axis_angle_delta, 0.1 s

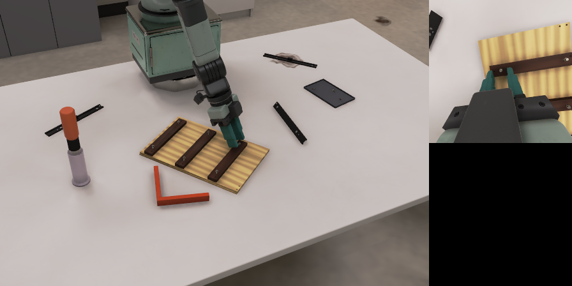R 439 15 35, 33 24 -91, 59 -81 0, 30. Camera 1382 -508 884, -70 34 -63, 42 91 2

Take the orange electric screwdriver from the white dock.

position: 0.0 0.0 0.0
